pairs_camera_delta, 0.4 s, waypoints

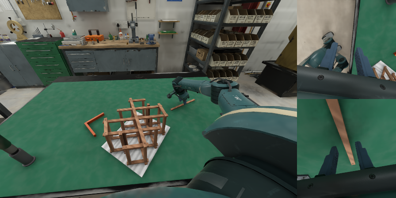R 263 20 837, 37 59 72, -49 -53 69, 36. L -449 199 226, 0 79 62, 10 -61 78, 37. Base. Head -35 38. Camera 569, 0 -79 -61

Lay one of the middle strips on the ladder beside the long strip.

R: position x=+7 y=+14 z=+15 rotation rx=+0.1 ry=+0.0 rz=-0.1 | L: position x=+0 y=+0 z=+0
